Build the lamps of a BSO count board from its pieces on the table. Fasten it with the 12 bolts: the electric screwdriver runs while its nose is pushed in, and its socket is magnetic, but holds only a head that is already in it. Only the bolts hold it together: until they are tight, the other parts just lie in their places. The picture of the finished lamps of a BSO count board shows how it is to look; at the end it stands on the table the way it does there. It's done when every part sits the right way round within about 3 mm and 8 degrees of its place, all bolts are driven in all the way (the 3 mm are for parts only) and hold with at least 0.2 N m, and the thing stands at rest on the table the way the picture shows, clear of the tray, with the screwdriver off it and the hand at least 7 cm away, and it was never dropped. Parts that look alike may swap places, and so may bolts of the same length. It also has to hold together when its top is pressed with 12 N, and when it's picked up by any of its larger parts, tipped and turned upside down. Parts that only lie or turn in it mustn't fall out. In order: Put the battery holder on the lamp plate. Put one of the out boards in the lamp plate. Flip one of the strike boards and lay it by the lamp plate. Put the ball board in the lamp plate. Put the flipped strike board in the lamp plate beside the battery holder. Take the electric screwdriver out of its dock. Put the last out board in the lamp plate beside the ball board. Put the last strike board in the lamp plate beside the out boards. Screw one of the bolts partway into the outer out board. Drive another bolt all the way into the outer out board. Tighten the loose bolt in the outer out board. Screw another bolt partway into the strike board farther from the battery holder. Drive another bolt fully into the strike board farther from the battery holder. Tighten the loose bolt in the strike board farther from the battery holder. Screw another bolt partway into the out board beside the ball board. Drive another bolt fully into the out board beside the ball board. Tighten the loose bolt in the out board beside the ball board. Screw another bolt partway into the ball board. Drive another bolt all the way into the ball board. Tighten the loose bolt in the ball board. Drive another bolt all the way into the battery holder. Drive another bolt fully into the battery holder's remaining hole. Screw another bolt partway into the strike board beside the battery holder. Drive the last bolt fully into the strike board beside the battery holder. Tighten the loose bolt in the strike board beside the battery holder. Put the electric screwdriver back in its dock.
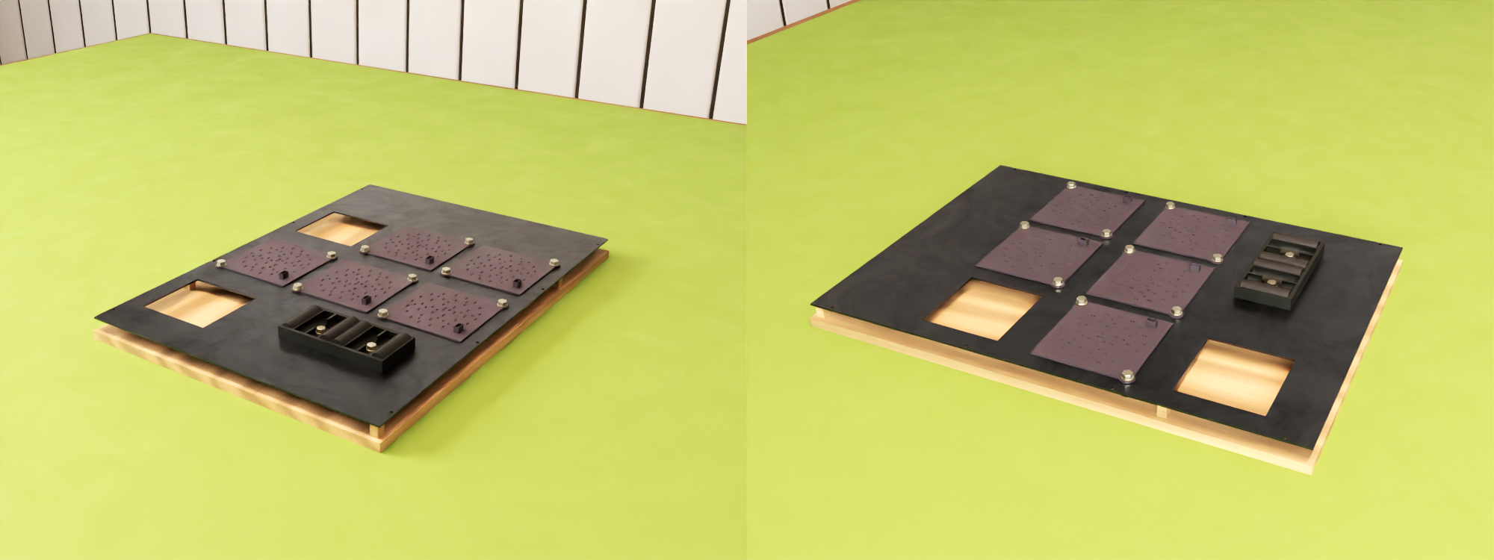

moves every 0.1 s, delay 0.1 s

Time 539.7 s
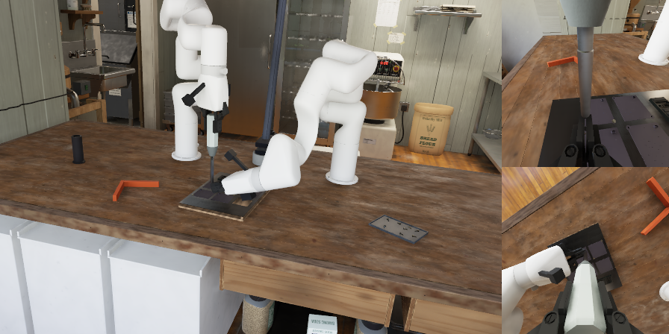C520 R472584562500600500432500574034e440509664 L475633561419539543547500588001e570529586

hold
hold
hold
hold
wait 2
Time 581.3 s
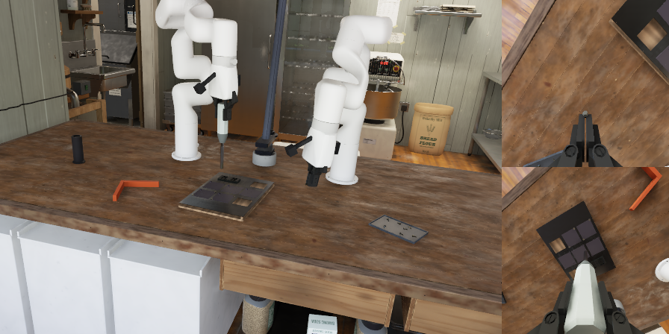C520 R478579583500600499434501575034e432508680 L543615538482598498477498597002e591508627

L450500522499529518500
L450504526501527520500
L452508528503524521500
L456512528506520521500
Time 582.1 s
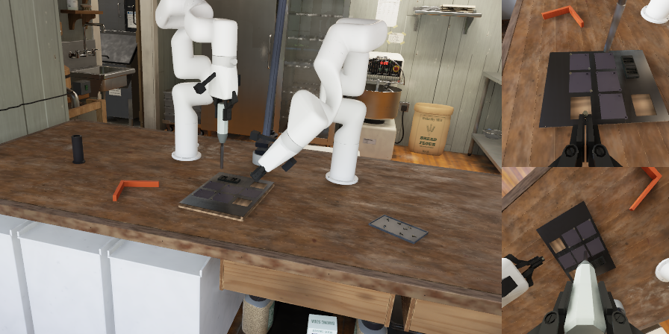C520 R478579583500600499434501575034e432508680 L503623562438572531545500589002e581512611

L466522528510507518500
L471518524509505514500
L475513520506503510500
L479508515504501506500
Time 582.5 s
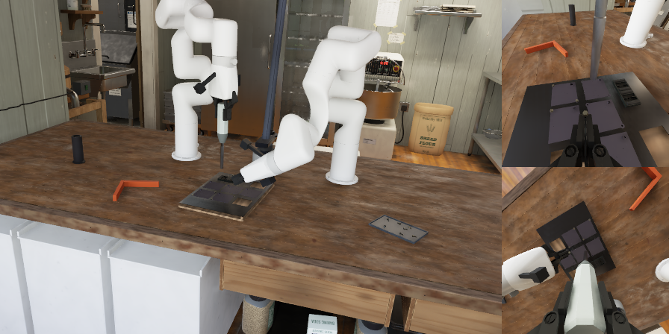C520 R478579583500600499434501575034e432508680 L489632574428551547555500584002e574519598

L483504513502501504500
L488502509
L493500504
L497500501
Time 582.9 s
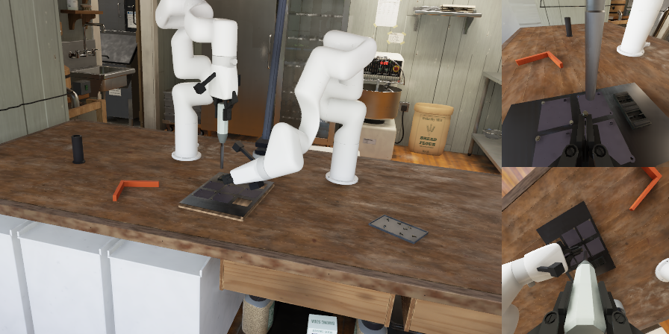C520 R478579583500600499434501575034e432508680 L482633578426547549556501583002e571521596

hold
hold
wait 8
R500500498
R500505495
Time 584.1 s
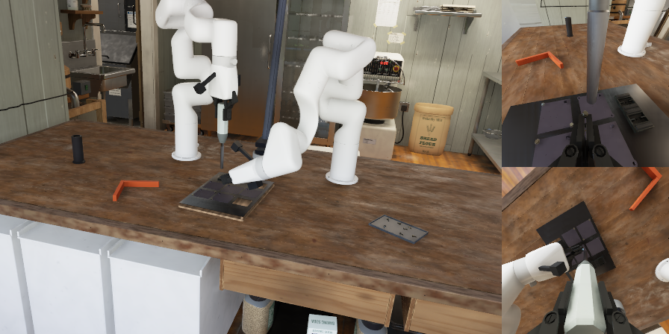C520 R478579583500600499434501575034e433508680 L482633579426547549556501583002e571521596

R500508494
R500507496
R501504497
R500502499 L500499500
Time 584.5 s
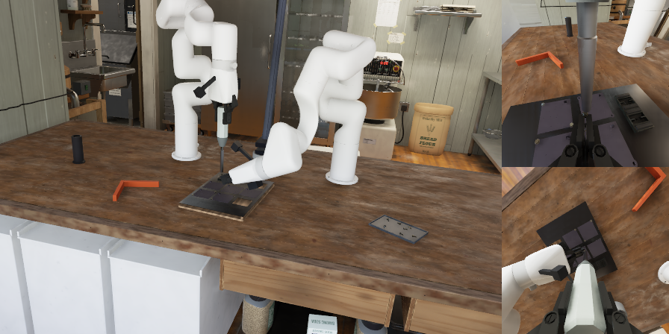C520 R478582581500600499434501575034e434508678 L482633579426547549556501583002e571521596

R500501500
hold
R500500500
R501500500 L500500500
L500500500501500500500
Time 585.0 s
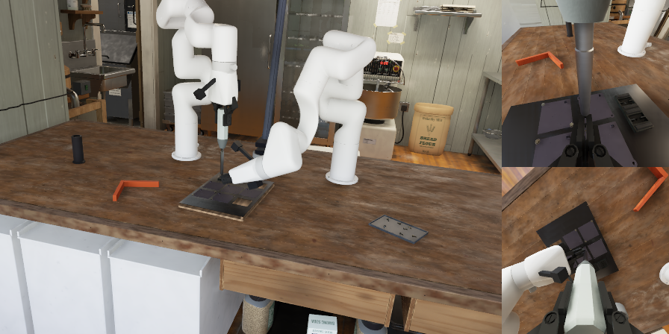C520 R478583581500600499434501575034e434508678 L482633579426547549556501583002e571521596

R501500501
R500500501
R499500501
R498499501
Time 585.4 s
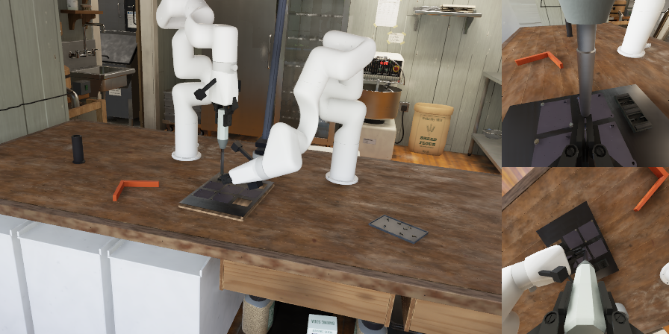C520 R479583581500600499434501575034e434508678 L482633579426547549556500583002e571521596

R498499500
R498500499
R500500498
hold
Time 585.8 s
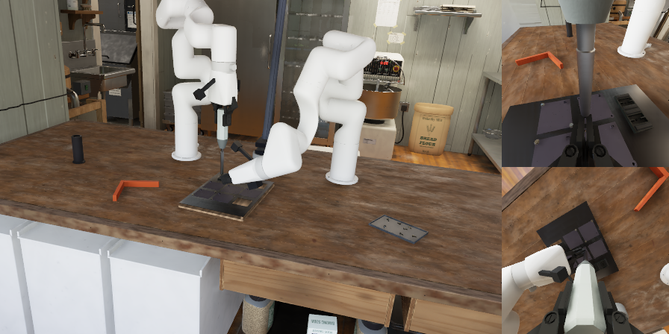C520 R478583581501600499434502575034e434508678 L482633579426547549555500583002e571521596

R501500500
R501500501
R501500501
R500500501
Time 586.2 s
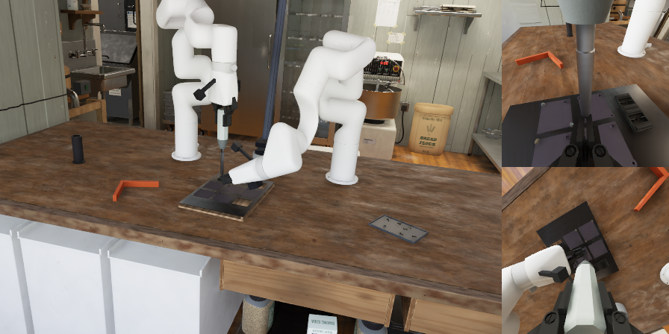C520 R478583581501600499434501576034e434508678 L482633579426547549556500583002e571521596

hold
hold
R499500500
hold
hold
